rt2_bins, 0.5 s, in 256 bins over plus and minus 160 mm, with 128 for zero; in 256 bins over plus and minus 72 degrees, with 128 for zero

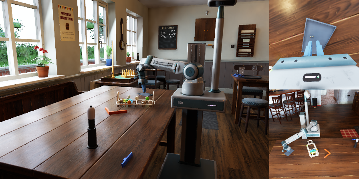R -371 -488 40, 5 19 -98, -97 23 0, 13. Base. Camera 1532 97 444, -92 -33 -19, -34 94 0

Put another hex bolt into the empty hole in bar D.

0 126 126 131 134 127 187 225 128 128 128
